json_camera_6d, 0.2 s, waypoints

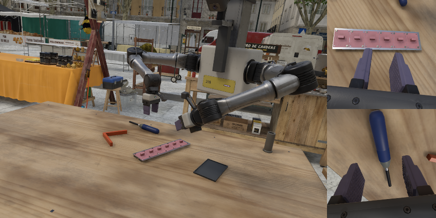R -72 12 1291, -7 96 27, -58 18 -79, 60. L 77 67 959, -51 32 80, 82 -9 56, 30. Base. Camera 501, 9 -96 -28
{"right": {"position": [-0.072, 0.012, 1.291], "rotation": [0.810, 0.212, -0.547, -0.582, 0.176, -0.794], "gripper": 0.060}, "left": {"position": [0.077, 0.067, 0.959], "rotation": [-0.255, -0.942, 0.220, 0.825, -0.092, 0.558], "gripper": 0.030}, "base": [0.000, 0.000, 0.000]}

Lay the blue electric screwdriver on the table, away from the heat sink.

{"done": true}
